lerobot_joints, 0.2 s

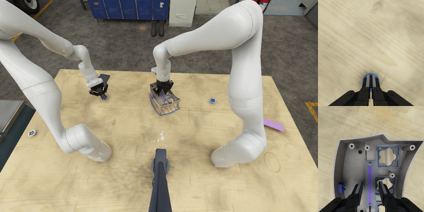R joints 39 37 -4 93 3 49 -20, 426 5 108, 0 1 -100, 42 -91 -1, 37. L joints -31 42 -23 107 15 45 146, 428 412 46, -17 -12 -98, -58 81 0, 3. Camera -93 3 810, 51 2 -86, 5 -100 0
{"right_j1.pos": 39.4, "right_j2.pos": 37.4, "right_j3.pos": -4.2, "right_j4.pos": 93.2, "right_j5.pos": 2.8, "right_j6.pos": 49.2, "right_j7.pos": -19.8, "right_grip.pos": 43, "left_j1.pos": -31.4, "left_j2.pos": 41.9, "left_j3.pos": -23.0, "left_j4.pos": 107.2, "left_j5.pos": 14.7, "left_j6.pos": 45.5, "left_j7.pos": 145.6, "left_grip.pos": 3}

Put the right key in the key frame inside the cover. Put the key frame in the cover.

{"right_j1.pos": 39.2, "right_j2.pos": 37.3, "right_j3.pos": -4.2, "right_j4.pos": 93.1, "right_j5.pos": 2.8, "right_j6.pos": 49.2, "right_j7.pos": -19.6, "right_grip.pos": 47, "left_j1.pos": -31.3, "left_j2.pos": 38.2, "left_j3.pos": -24.9, "left_j4.pos": 106.0, "left_j5.pos": 12.8, "left_j6.pos": 50.3, "left_j7.pos": 144.9, "left_grip.pos": 0}
